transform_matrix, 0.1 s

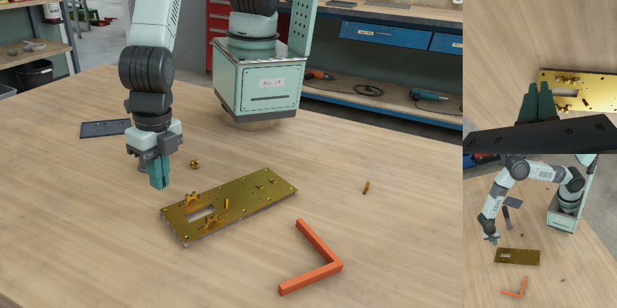R 351 402 96, -1 3 -100, -84 -54 -1, 6. Camera 400 960 506, -28 -80 -53, -95 31 4
matrix: 0.535 -0.845 -0.011 0.351 -0.844 -0.535 0.034 0.402 -0.034 -0.009 -0.999 0.096; gripper: 0.006

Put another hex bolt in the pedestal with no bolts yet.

matrix: 0.702 -0.709 -0.062 0.336 -0.705 -0.705 0.076 0.422 -0.098 -0.010 -0.995 0.095; gripper: 0.000
